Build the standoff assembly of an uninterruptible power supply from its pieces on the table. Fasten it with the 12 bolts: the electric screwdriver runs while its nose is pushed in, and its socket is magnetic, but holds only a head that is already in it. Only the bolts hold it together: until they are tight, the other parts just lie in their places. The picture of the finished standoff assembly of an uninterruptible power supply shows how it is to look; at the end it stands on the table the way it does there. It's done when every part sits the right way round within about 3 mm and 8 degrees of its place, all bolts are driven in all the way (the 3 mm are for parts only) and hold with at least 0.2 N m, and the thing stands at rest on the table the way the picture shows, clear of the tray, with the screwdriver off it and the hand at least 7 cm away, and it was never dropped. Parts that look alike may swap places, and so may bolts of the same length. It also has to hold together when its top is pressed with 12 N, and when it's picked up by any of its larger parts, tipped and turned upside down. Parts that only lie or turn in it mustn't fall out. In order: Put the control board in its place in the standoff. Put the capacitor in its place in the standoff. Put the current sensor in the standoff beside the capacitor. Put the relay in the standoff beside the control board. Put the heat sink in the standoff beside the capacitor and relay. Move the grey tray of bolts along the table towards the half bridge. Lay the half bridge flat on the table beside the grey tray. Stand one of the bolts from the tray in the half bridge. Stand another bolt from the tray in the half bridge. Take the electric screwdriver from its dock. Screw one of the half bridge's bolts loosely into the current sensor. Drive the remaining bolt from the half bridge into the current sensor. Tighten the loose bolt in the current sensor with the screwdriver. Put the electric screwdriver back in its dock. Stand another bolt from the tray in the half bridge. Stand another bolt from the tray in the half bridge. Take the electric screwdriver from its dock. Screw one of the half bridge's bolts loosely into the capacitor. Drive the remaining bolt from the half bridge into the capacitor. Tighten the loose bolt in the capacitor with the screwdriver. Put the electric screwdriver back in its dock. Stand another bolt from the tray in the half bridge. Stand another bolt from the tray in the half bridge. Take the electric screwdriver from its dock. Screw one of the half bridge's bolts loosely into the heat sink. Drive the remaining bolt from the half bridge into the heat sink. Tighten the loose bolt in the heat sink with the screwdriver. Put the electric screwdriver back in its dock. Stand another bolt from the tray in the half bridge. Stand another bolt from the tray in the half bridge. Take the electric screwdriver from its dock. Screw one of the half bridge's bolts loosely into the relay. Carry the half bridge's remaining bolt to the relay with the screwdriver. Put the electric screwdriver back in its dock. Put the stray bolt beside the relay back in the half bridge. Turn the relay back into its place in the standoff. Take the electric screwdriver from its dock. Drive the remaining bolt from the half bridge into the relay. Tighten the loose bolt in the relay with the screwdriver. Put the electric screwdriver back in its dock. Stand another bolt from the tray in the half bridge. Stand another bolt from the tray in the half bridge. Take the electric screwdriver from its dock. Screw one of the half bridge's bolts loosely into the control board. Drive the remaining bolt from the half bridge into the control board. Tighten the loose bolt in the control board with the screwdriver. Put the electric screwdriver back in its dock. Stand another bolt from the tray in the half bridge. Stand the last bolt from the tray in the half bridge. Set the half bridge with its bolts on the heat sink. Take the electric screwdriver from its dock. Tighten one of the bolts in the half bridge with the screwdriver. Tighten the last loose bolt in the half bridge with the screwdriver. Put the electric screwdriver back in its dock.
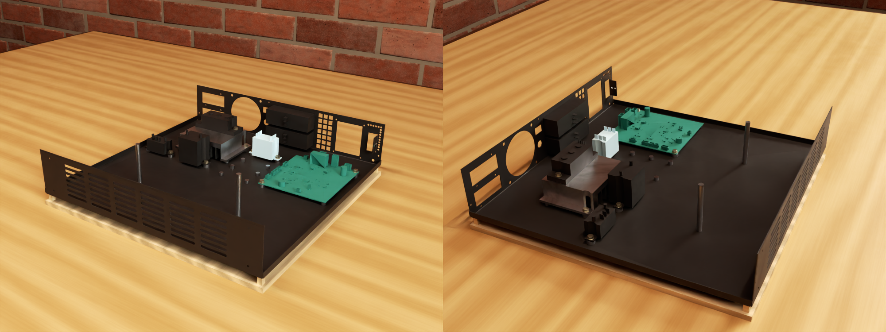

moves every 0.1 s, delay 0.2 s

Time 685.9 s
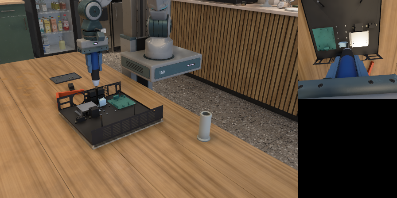C525 R447591504500600499419499441033e503480550

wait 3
R501500501
hold
R501501501
R500502500
R500503500
R500502500
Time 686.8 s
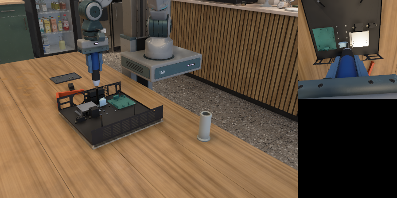C525 R447591504500600499419499441033e503480550

R500501501
hold
hold
hold
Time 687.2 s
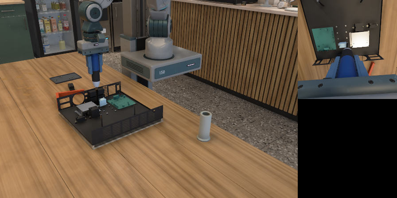C525 R447592504500600499419499441033e503480549

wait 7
R500501500
R500502500
R500503500
R500504500
hold
R500503500
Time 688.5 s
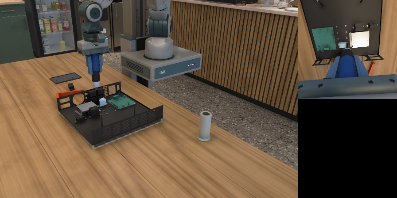C525 R447592504500600499419499441033e503481549

hold
hold
hold
hold
